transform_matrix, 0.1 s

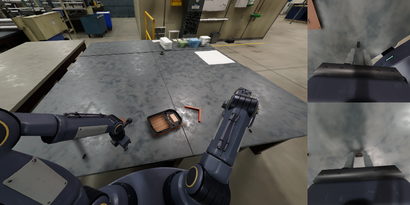R 452 -655 25, 0 0 -100, 75 66 0, 28. L 318 123 74, 0 0 -100, -73 -68 0, 24. Base. Head -9 46. Camera 52 -15 685, 68 -11 -72, -16 -99 0
right matrix: -0.664 0.748 0.004 0.452 0.748 0.664 -0.005 -0.655 -0.006 0.000 -1.000 0.025; gripper: 0.028
left matrix: 0.685 -0.729 -0.002 0.318 -0.729 -0.685 0.000 0.123 -0.001 0.002 -1.000 0.074; gripper: 0.024
base: 0.000 0.000 0.000
head: -0.159 0.803

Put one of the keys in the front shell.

right matrix: -0.762 0.648 0.004 0.457 0.648 0.762 -0.003 -0.638 -0.005 0.000 -1.000 0.056; gripper: 0.023
left matrix: 0.685 -0.729 -0.002 0.318 -0.729 -0.685 -0.001 0.123 -0.001 0.002 -1.000 0.074
